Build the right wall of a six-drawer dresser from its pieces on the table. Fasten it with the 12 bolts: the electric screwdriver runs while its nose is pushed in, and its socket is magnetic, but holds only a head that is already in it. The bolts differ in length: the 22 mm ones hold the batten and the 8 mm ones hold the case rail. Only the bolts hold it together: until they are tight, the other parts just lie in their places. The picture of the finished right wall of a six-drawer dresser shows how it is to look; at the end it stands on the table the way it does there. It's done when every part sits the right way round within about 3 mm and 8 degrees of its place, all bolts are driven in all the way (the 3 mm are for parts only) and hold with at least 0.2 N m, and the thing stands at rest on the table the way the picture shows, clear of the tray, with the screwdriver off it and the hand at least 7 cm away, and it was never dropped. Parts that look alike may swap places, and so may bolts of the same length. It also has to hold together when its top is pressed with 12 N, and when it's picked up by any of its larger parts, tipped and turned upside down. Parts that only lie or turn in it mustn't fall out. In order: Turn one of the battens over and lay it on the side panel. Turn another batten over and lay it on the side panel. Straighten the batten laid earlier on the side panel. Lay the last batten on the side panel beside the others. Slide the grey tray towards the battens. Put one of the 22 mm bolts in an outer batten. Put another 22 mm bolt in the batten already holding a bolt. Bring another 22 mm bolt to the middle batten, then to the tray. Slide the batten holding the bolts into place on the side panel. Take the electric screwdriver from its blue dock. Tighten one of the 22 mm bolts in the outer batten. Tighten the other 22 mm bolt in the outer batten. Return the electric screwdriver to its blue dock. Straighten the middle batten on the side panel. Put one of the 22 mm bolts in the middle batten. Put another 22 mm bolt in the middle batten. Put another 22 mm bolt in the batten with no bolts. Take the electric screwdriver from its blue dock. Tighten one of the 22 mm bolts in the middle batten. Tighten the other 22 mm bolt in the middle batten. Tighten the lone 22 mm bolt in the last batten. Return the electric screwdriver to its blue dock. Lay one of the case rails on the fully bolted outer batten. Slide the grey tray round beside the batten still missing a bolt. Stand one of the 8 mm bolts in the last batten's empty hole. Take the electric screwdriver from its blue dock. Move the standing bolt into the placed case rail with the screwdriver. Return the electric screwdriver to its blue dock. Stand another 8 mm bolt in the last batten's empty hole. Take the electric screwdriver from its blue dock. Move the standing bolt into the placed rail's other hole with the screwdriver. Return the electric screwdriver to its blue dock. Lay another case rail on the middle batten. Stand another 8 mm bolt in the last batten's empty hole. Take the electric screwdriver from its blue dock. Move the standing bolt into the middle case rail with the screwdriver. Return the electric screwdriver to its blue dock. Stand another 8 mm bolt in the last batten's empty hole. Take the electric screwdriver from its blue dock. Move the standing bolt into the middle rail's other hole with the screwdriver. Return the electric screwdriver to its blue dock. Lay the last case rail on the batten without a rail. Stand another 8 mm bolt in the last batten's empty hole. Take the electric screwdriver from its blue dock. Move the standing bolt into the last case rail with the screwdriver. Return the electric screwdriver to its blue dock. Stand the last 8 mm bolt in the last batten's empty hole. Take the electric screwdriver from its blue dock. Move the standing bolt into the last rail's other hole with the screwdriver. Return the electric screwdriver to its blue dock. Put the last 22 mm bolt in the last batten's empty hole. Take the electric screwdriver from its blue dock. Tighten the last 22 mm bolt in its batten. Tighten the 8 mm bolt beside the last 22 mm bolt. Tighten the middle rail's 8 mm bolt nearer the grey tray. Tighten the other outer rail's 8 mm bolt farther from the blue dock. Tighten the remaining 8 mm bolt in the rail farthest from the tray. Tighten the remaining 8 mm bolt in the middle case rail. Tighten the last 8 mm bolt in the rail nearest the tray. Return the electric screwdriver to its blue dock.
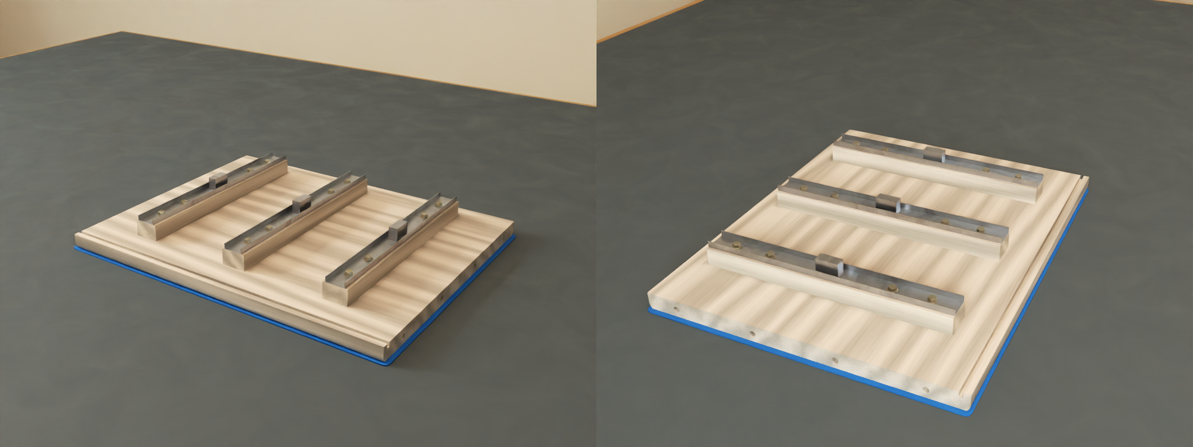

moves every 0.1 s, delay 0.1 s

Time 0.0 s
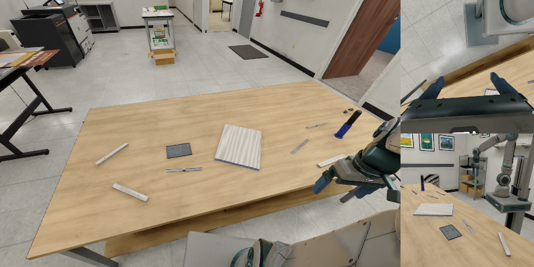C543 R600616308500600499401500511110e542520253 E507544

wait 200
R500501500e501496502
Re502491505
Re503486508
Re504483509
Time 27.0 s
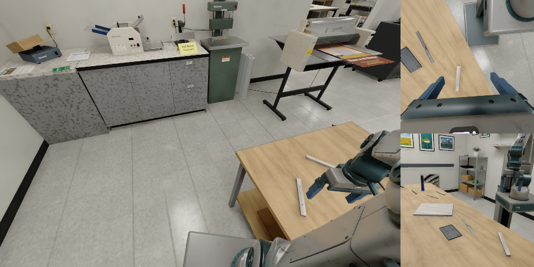C543 R599625309500600500400500509110e544520261 E507544

R485501517500493500500 B552503568
R487500513500494500500 B557504574
R490500510500496500500 B559504575
R494500505500497500500 B557504572
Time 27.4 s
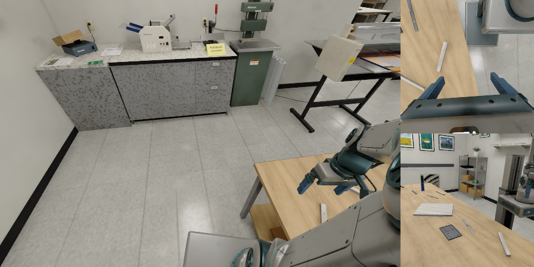C543 R594625314500600500400500500110e543520262 E507544

R499500500500499500500 B552503565
R503500496500502500500 B543502555
R507499492500504500500 B531501539
R511499488500506500500 B518501523
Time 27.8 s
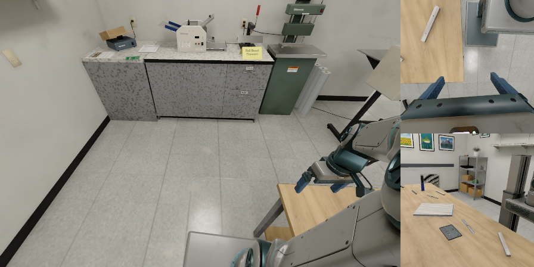C544 R593626314500600499400500499110e544520258 E507544

R514499484500507500500
R514500484500507500500
R512500487500505500500
R507500493500503500500
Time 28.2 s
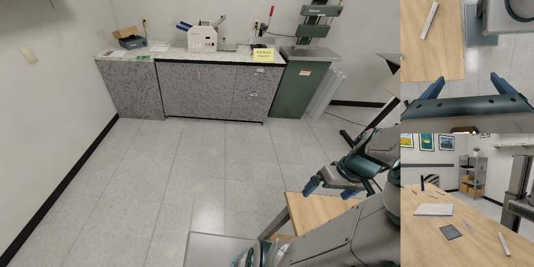C543 R599625309500600499400500509110e544520259 E507544

R503500498
hold
hold
hold
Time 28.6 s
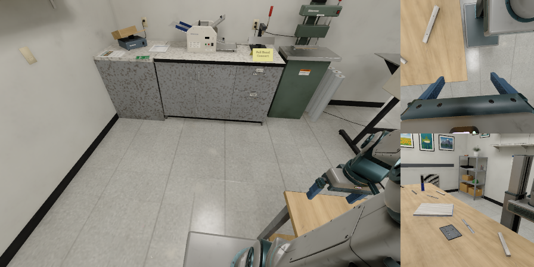C543 R600625308500600499401500511110e544520259 E507544

hold
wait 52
E490500
E468501
E437502
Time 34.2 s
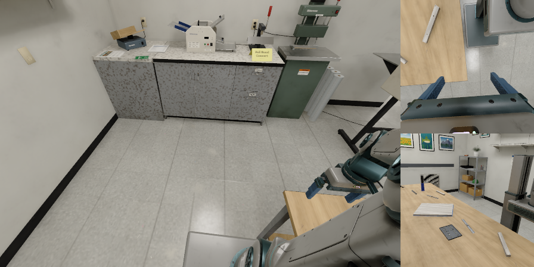C543 R597625311500600499400500507110e543520260 E505544

E404503
E375504
E353505
E339506
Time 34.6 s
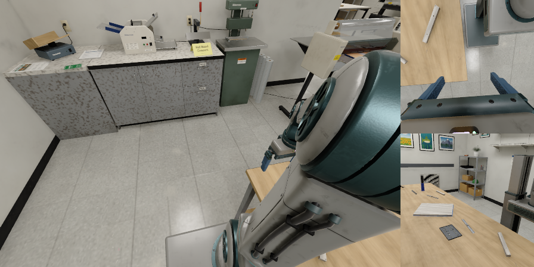C544 R553625346500600499407500464110e526520276 E479545

E333506
E337506
E351505
E373504
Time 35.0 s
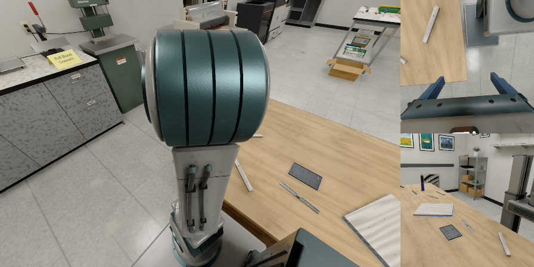C546 R468625354501600499450500413110e491519283 E440546

E402503
E437502
hold
hold
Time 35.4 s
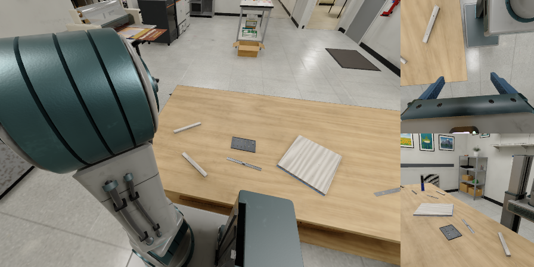C546 R430624338501600500481500402110e474519278 E422547

hold
hold
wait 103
R501501503500500500460
R503504508500499500460
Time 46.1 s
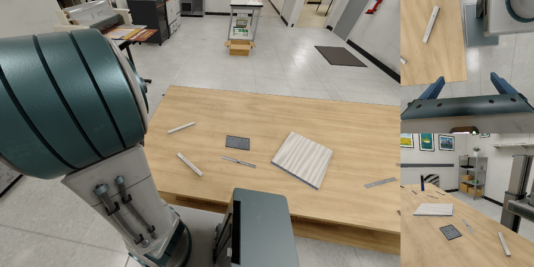C546 R427624336501600500483500401110e473519278 E420547

R506509517500497500460
R509513526500495500471
R512517535500493500500
R515520542500492500500
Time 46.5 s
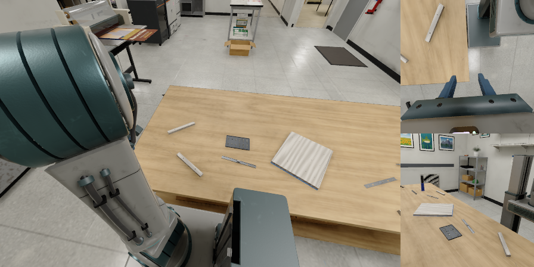C546 R430628344501600499488499401045e464520283 E420547

R517522545500492500500
R517522546501492500500
R517522547501491500500
R517523546501491500500
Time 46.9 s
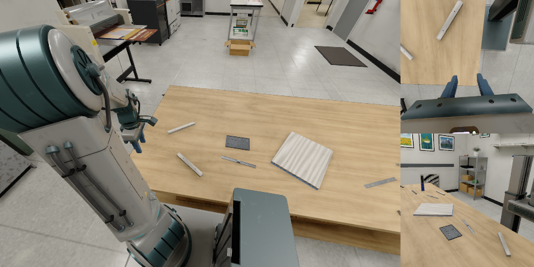C546 R436636360501600499498499400045e453523293 E420547

R517524547500491500500
R517523546501492500500
R517522546501492500500
R517520546501492500500
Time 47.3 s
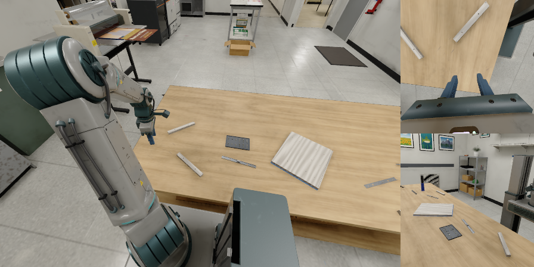C546 R443647381501600499512499401045e444534316 E420547

R517520546500491501500
R517520546501491501500
R517521545501492500500
R516521546501492500500
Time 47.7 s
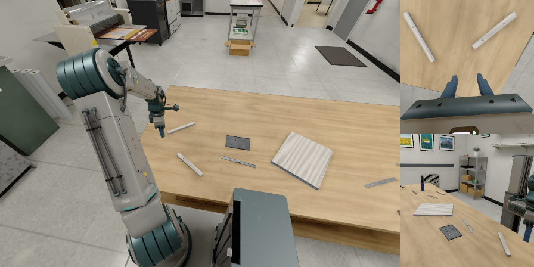C546 R450655400500600499524499403045e446544333 E420547

R517522547500491500500
R518522547500491500500e509537537
R518522547501492500500
R516523547501492500500
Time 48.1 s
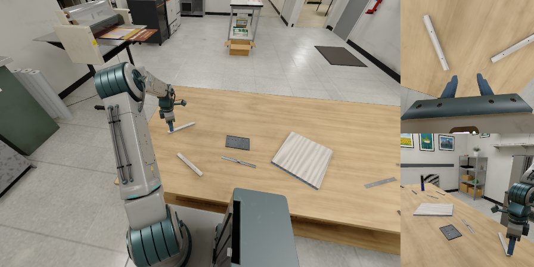C546 R457664419500600499536499407045e449560348 E420547

R516523545501492500500
R515523542501492500500
R512522535501493500500
R508522527501495500500
